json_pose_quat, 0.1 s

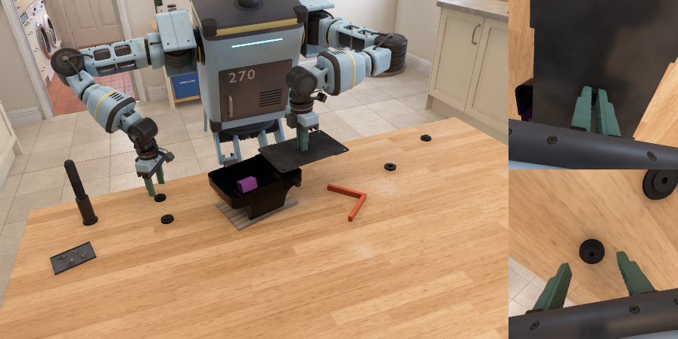R 233 -413 812, 0 0 -100, 86 -50 0, 62. L 405 46 950, -1 1 -100, 99 15 -1, 7. Base. Camera 1404 -366 1550, -82 21 -53, 29 95 -7
{"right": {"position": [0.233, -0.413, 0.812], "rotation": [0.000, -0.867, -0.498, 0.001], "gripper": 0.062}, "left": {"position": [0.405, 0.046, 0.950], "rotation": [0.010, -0.652, -0.758, -0.001], "gripper": 0.007}, "base": [0.000, 0.000, 0.000]}

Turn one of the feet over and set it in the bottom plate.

{"right": {"rotation": [0.000, -0.867, -0.498, 0.000]}, "left": {"position": [0.401, -0.005, 0.954], "rotation": [0.010, -0.642, -0.767, -0.001], "gripper": 0.000}}
